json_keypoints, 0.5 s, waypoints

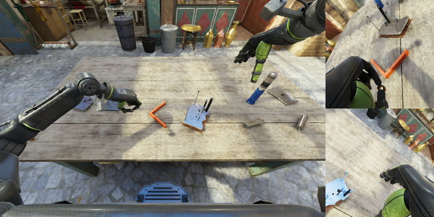R 454 -280 341, 0 0 -100, 100 0 0, 96, tips 15 -12 123, 21 106 124, 4 106 125, -13 107 122, -28 104 102. L 453 146 117, 3 -5 -100, -45 89 -5, 4, tips 18 -33 107, 19 -58 108, 6 -45 63, -10 -43 56, -22 -42 51. Base. Head 0 50. Camera 99 0 554, 64 0 -77, 0 -100 0
{"right": {"points": [453.9, -280.3, 461.4, 395.8, -280.3, 341.5, 511.8, -280.1, 341.4], "thumb": [15.0, -12.0, 123.1], "index": [21.1, 105.7, 124.2], "middle": [4.0, 106.3, 125.3], "ring": [-12.5, 106.8, 121.6], "little": [-28.1, 104.4, 102.2]}, "left": {"points": [450.1, 151.5, 237.0, 447.9, 156.4, 116.6, 458.6, 135.5, 117.8], "thumb": [17.7, -32.7, 107.1], "index": [18.8, -57.6, 108.3], "middle": [6.5, -44.7, 62.6], "ring": [-10.1, -43.4, 55.8], "little": [-22.1, -42.0, 50.8]}, "base": [0.0, 0.0, 0.000], "head": [0.001, 0.872]}

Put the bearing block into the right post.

{"right": {"points": [453.7, -281.3, 461.3, 395.7, -281.2, 341.3, 511.7, -281.0, 341.3], "thumb": [14.9, -11.9, 123.1], "index": [21.1, 105.6, 124.3], "middle": [3.9, 106.2, 125.3], "ring": [-12.6, 106.7, 121.6], "little": [-28.2, 104.3, 102.2]}, "left": {"points": [470.9, -38.2, 277.3, 470.1, -35.2, 156.9, 474.4, -54.7, 158.1], "thumb": [17.7, -38.2, 103.6], "index": [19.4, -51.2, 104.6], "middle": [6.5, -44.8, 62.6], "ring": [-9.8, -43.7, 55.5], "little": [-21.6, -41.3, 51.3]}, "base": [0.0, 0.1, 0.000]}
